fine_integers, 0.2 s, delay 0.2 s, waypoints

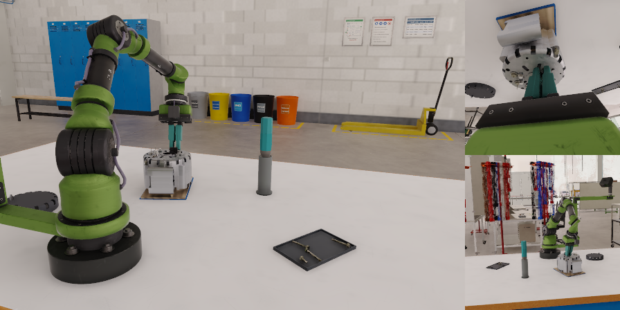R 432 55 125, -32 -11 -94, 33 -95 0, 8. Camera -504 -452 383, 91 31 -26, 33 -94 1
43205,5464,12527,29972,5026,-5213,826

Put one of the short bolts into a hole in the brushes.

43183,5418,12362,29975,5012,-5216,9
